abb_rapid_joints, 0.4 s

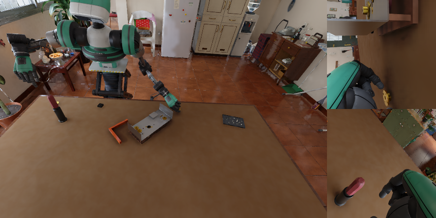R joints 37 73 -11 129 76 -80 21, 446 -259 1019, 0 0 -100, 93 37 0, 23, tips 15 21 124, 15 74 125, 7 44 74, -10 40 66, -21 39 59. L joints -17 13 30 119 -16 -56 -13, 335 571 775, -15 72 -68, -97 -22 -3, 23, tips 15 -20 124, 15 -73 125, 7 -43 74, -10 -40 66, -21 -40 59. Torso joints 229. Base. Camera 1151 408 1515, -74 5 -68, 0 100 7
T_ROB_R: MoveAbsJ [37.0,73.2,-10.7,128.7,76.2,-79.5,21.1], vmax, fine, tool0;
T_ROB_R: g_MoveTo 23.0;
T_ROB_R: Set_thumb [15.1,20.9,124.0];
T_ROB_R: Set_index [15.1,73.7,125.5];
T_ROB_R: Set_middle [6.7,44.1,73.9];
T_ROB_R: Set_ring [-9.8,40.2,66.0];
T_ROB_R: Set_little [-21.4,38.9,59.5];
T_ROB_L: MoveAbsJ [-17.3,12.6,30.1,119.3,-15.6,-55.9,-13.5], vmax, fine, tool0;
T_ROB_L: g_MoveTo 23.2;
T_ROB_L: Set_thumb [15.3,-20.1,124.5];
T_ROB_L: Set_index [15.0,-73.4,125.2];
T_ROB_L: Set_middle [6.5,-43.3,74.1];
T_ROB_L: Set_ring [-9.8,-40.1,66.1];
T_ROB_L: Set_little [-21.0,-39.5,59.5];
Set_torso [228.6];
Set_base [0.0,0.0,0.0];

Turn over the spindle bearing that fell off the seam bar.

T_ROB_R: MoveAbsJ [37.0,73.1,-10.9,128.7,76.0,-79.5,21.1], vmax, fine, tool0;
T_ROB_R: g_MoveTo 22.5;
T_ROB_R: Set_thumb [15.2,20.7,124.0];
T_ROB_R: Set_index [14.6,73.0,125.6];
T_ROB_R: Set_middle [6.6,44.1,73.9];
T_ROB_R: Set_ring [-9.9,40.3,66.0];
T_ROB_R: Set_little [-21.3,38.8,60.0];
T_ROB_L: MoveAbsJ [-17.8,13.7,29.3,118.3,-16.0,-55.4,-11.7], vmax, fine, tool0;
T_ROB_L: g_MoveTo 23.5;
T_ROB_L: Set_thumb [15.1,-19.9,124.4];
T_ROB_L: Set_index [14.9,-73.3,125.1];
T_ROB_L: Set_middle [6.5,-43.4,74.0];
T_ROB_L: Set_ring [-9.8,-40.2,65.5];
T_ROB_L: Set_little [-20.8,-39.5,59.6];
Set_base [0.0,-0.1,0.0];
